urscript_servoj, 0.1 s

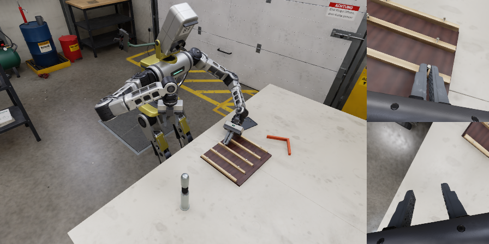R joints 102 72 -76 123 -72 108 -76, 328 -291 308, 0 0 -100, 76 65 0, 44. L joints 52 34 -75 81 -71 44 -67, 472 20 45, 4 -80 -60, -100 -5 -1, 6. Torso joints 399. Base. Camera 929 -897 1011, -51 59 -63, 76 65 0
servoj([1.7798, 1.2635, -1.3335, 2.1531, -1.2618, 1.8935, -1.3243]) # right
rq_move(152) # right
servoj([0.9110, 0.6016, -1.3084, 1.4218, -1.2361, 0.7697, -1.1712]) # left
rq_move(241) # left
set_torso([0.399])
set_base([0.000, 0.000, 0.0000])

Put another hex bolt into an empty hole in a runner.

servoj([0.9087, 0.6006, -1.3079, 1.4195, -1.2357, 0.7686, -1.1727]) # left
rq_move(255) # left
